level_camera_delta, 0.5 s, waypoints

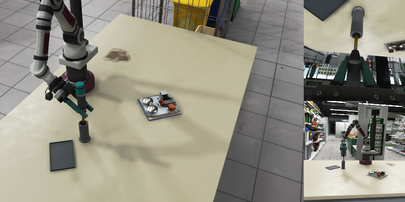R -195 895 981, 76 58 -30, 37 0 93, 33. Camera 1820, 4 64 77, 100 -7 0

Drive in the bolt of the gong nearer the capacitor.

R530404525501484502467
